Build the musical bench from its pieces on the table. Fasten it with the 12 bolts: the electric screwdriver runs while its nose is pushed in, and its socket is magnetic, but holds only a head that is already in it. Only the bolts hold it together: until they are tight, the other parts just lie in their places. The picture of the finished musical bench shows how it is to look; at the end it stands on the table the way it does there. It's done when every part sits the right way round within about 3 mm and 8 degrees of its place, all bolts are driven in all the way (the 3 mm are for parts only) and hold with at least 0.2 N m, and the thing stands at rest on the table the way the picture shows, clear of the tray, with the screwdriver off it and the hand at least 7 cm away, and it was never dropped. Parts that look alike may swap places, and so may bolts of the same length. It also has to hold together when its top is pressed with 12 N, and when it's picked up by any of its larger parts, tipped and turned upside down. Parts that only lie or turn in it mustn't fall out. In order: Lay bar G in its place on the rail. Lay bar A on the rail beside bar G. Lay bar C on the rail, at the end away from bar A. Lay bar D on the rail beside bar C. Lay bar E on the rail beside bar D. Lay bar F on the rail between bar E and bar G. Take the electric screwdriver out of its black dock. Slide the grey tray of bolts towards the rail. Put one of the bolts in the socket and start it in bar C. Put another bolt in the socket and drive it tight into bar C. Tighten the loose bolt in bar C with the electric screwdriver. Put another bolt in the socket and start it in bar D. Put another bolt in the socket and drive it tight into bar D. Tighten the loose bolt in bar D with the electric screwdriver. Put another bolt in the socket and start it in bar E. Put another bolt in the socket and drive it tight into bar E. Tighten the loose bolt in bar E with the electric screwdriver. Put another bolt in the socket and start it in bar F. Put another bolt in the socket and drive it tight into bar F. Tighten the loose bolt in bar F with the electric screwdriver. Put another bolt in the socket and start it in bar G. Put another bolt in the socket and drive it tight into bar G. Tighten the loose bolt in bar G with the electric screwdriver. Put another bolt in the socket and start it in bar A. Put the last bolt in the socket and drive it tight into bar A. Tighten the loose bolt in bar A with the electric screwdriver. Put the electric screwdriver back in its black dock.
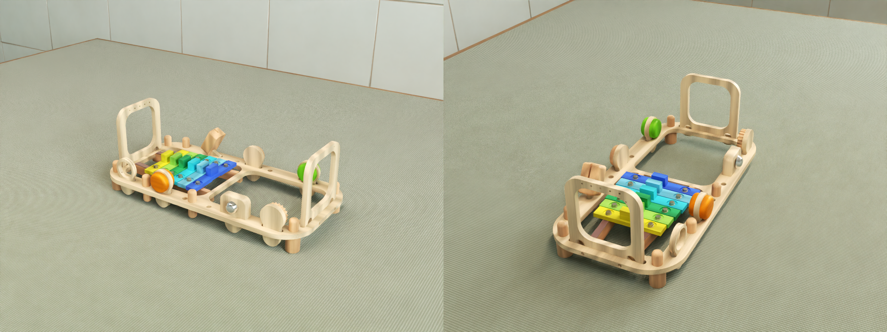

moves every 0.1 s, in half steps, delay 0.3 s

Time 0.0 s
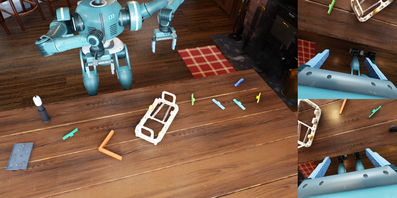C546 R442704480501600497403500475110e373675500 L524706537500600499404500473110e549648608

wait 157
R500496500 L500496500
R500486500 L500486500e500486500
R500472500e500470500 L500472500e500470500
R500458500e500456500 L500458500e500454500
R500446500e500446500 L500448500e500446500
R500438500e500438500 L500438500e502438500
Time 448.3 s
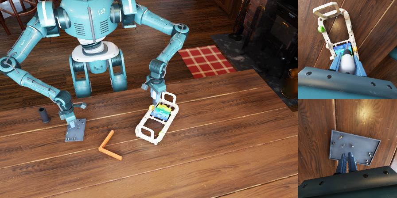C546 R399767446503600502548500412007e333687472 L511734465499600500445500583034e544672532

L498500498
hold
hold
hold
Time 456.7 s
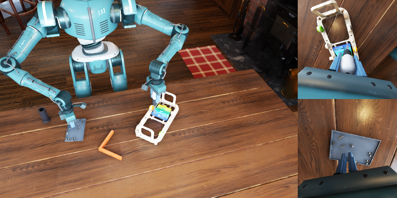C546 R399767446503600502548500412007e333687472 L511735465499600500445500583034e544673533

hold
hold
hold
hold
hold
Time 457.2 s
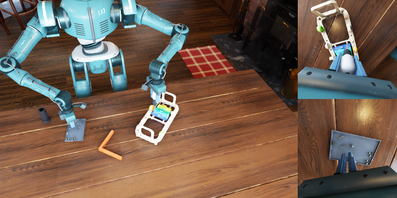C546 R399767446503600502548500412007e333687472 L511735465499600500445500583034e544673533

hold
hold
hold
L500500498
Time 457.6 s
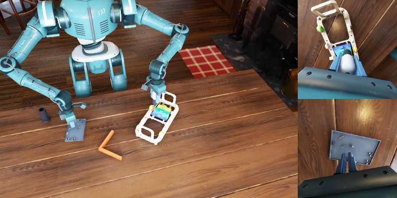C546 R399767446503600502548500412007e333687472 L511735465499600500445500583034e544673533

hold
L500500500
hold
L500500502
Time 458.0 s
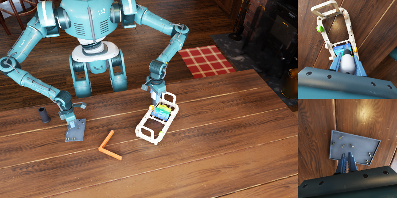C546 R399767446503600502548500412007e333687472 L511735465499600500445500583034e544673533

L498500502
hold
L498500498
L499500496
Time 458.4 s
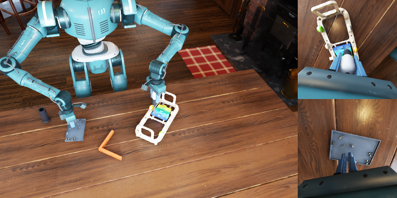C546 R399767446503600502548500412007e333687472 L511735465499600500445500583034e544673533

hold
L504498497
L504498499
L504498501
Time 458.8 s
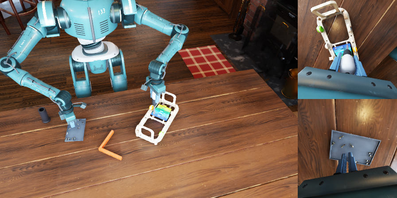C546 R399767446503600502548500412007e333687472 L511735465499600500445500583034e544673532

L501498504
L499498504
L498498500
L496498499
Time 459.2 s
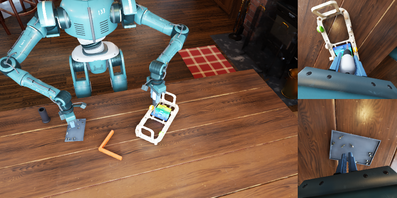C546 R399767446503600502548500412007e333687472 L511735464499600500445499583034e544673533

L497498496
L499500496
L502500498
L502500502
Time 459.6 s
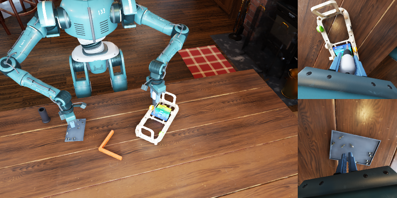C546 R399767446503600502548500412007e333687472 L511735465499600500445500583034e544673533

hold
L500500502
hold
hold
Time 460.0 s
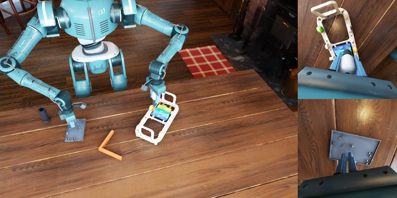C546 R399767446503600502548500412007e333687472 L511735465499600500445499583034e544673532

hold
hold
hold
hold
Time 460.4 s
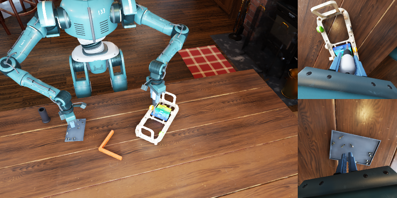C546 R399767446503600502548500412007e333687472 L511735465499600500445500583034e544673533

hold
hold
hold
hold
hold
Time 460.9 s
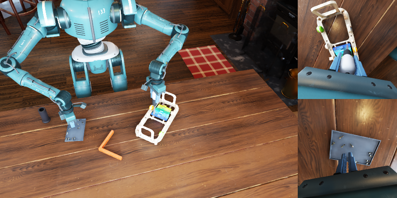C546 R399767446503600502548500412007e333687472 L511735465499600500445500583034e544673533

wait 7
L500502500
L500506500
L500508500
L500510500
L500510500
L500510500
hold
L502510500
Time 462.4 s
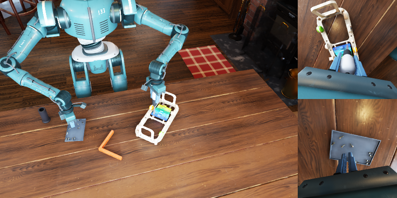C546 R399767446503600502548500412007e333687472 L511736465499600500445500583034e544674533

hold
L500510500
L500510500
L500512500
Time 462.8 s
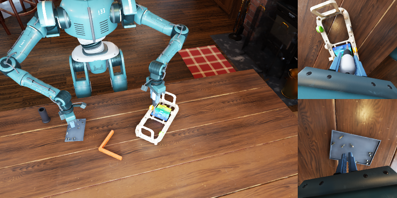C546 R399767446503600502548500412007e333687472 L511736465499600500445500583034e544674532

hold
hold
hold
L502512500
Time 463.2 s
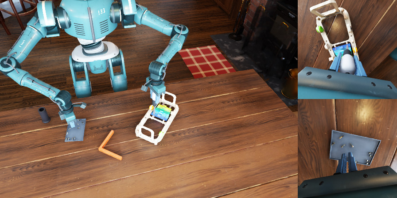C546 R399767446503600502548500412007e333687472 L511736465499600500445500583034e544674532

hold
hold
hold
hold
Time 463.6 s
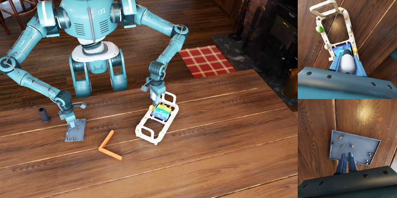C546 R399767446503600502548500412007e333687472 L511737465499600500445500583034e544674532

hold
hold
hold
L500510500e488562512
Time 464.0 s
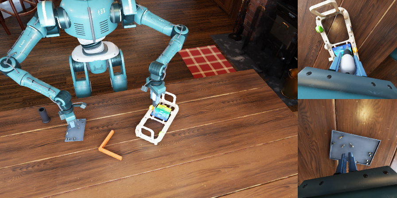C546 R399767446503600502548500412007e333687472 L511737465499600500445499583034e544674532

hold
L502514502
hold
hold
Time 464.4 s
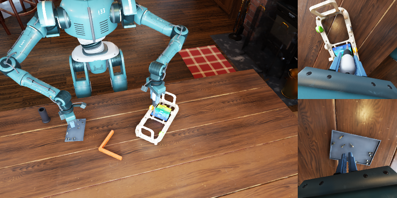C546 R399767446503600501548500412007e333687472 L511737465500600500445500583034e542681533

hold
hold
L500512500
hold
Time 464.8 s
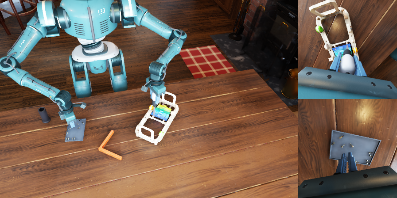C546 R399767446503600501548500412007e333687472 L511737465499600500445500583034e542682534

hold
hold
hold
L502512500
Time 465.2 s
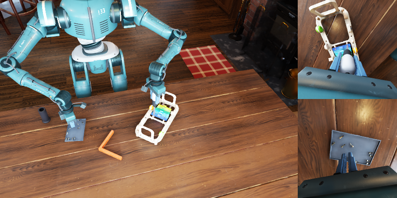C546 R399767446503600502548500412007e333687472 L511737465499600500445500583034e542682533

hold
hold
L500512500
hold
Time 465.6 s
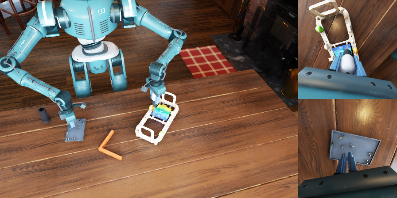C546 R399767446503600502548500412007e333687472 L511737465499600500444500583034e542682534

hold
hold
hold
hold
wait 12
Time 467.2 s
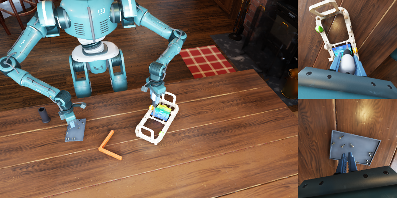C546 R399767446503600501548500412007e333687472 L511737465499600500445500583034e542682533

hold
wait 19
R500502498
R495504497500504500500
R493506495
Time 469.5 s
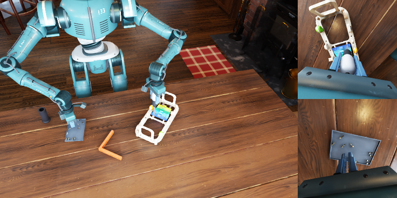C546 R399767446503600501548500412007e333687472 L511737465499600500445500583034e542682533

R493508495
R493508495
R493508495
R495508497
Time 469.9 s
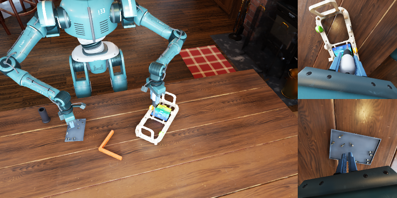C546 R398768446503600501546500411007e333687472 L511737465499600500445500583034e542682533

R498510498
R498512500
R500512500
R502512500
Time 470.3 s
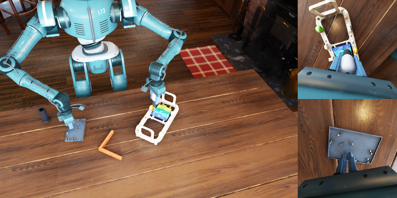C546 R397769445503600501546500411007e333688472 L511737465499600500445500583034e542682533

R502510498
R500508498
R500500498
hold
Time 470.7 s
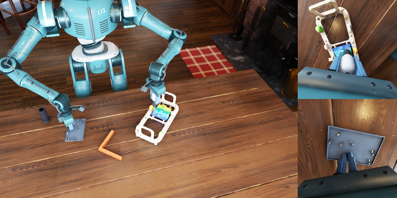C546 R396772445503600501546500411007e333689472 L511737465499600500445500583034e542682533

hold
hold
hold
hold
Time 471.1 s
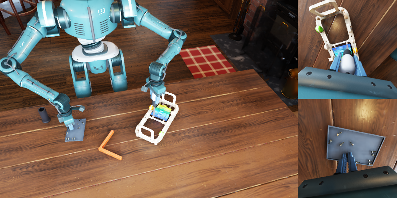C546 R396772445503600501546500411007e333689472 L511737465499600500445500583034e542682533

R500502500500500500493
hold
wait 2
R502500498
R500496498
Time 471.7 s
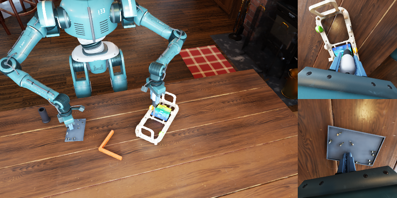C546 R396772445503600501546500411002e333689473 L511737465499600500445500583034e542682533

R500490498
R502484498
R502486498
hold
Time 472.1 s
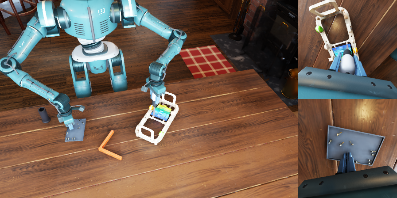C546 R396771445503600501546500411002e333689472 L511737465499600500445500583034e542682533

hold
R502500500
hold
hold
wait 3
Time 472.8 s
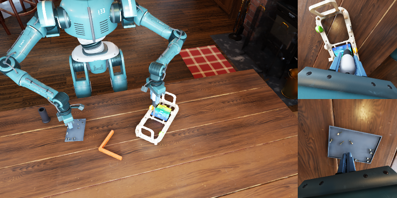C546 R396769445503600501546500411002e332688472 L511737465499600500445500583034e542682533

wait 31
L500510500
L500508500
L500504500
L506500499501500504500
L511500494504500509500
L519502492507500517500
L526504489510500522500
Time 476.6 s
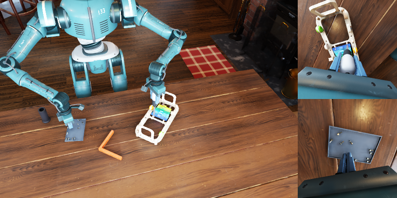C546 R396769445503600501546500411002e332688472 L511737465499600500445500583034e542682533

L530506486513500526500
L531510482517500527500
L533512481518500529500
L532512484515500528500
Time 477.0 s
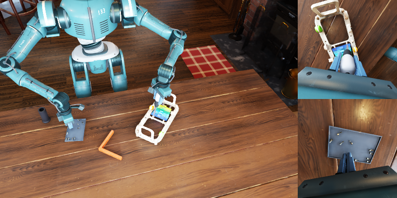C546 R396769445503600501546500411002e332688472 L515737463484599506446486583034e542681533

L526508489510500522500
L520500490507500515500
L511488494
L504478497500500498500
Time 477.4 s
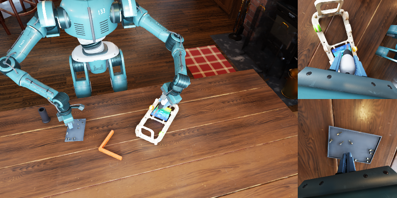C546 R396769445503600501546500411002e332688472 L521738460463591518451465580034e537682525

L500472498496500491500
L498472498493500483500
L500474498487500474500
L504478499481500467500
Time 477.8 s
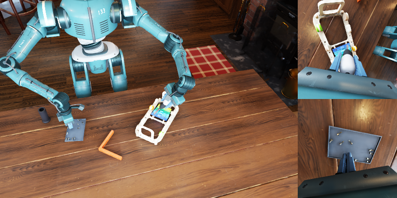C546 R396769445503600501546500411002e332688472 L523736459460590519452462579034e535682522

L506482497481500465500
L507486497481500467500
L506488497485500472500
L504492497490500480500
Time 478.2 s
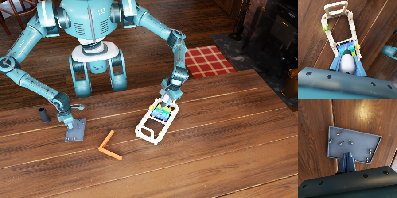C546 R396769445503600501546500411002e332688472 L524731458480598509447481582034e540679527

L502494500494500489500
hold
hold
hold
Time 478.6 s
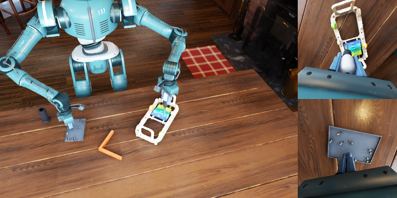C546 R396769445503600501546500411002e332688472 L525729457498600500445499583034e542678531

hold
hold
hold
L500498498
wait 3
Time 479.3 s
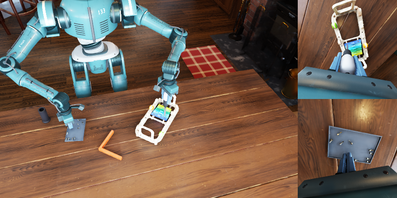C546 R396769445503600501546500411002e332688472 L525729457499600499445500583034e543677531

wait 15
L500502502
L502508502
L502514502
L502518502
L500520502
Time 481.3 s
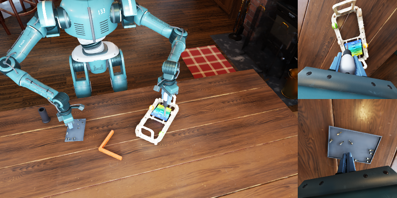C546 R396769445503600501546500411002e332688472 L525730457499600499445500583034e542677531

L500516502
L500512500
L500506500
L500504500
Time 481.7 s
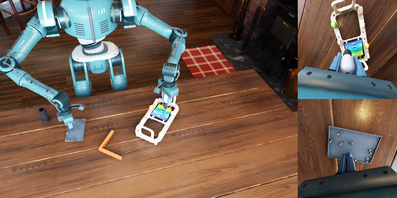C546 R396769445503600501546500411002e332688472 L526733458499600499445500583034e542679532

L502502500
hold
L502502500
Le502494500
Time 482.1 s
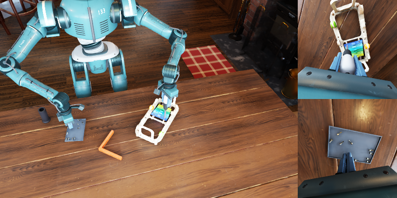C546 R396769445503600501546500411002e332688472 L526735458499600499445500583034e542680532

hold
L500502502
L498502502
L498502500
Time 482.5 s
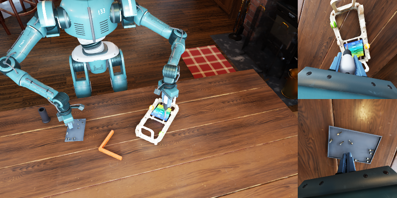C546 R396769445503600501546500411002e332688472 L526735458498600499445500583034e542679532

L498502498
L499502496
hold
L502502498500500500500
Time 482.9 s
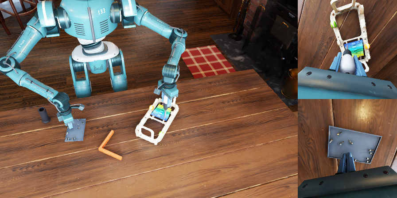C546 R396769445503600501546500411002e332688472 L526735458499600499445500583034e542679532

L500502500
hold
hold
hold
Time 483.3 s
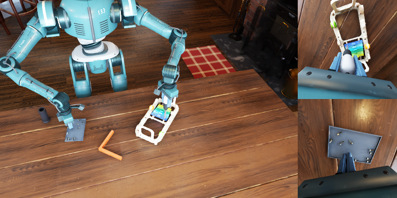C546 R396769445503600501546500411002e332688472 L526735457499600500445500583034e542679531

hold
hold
hold
hold
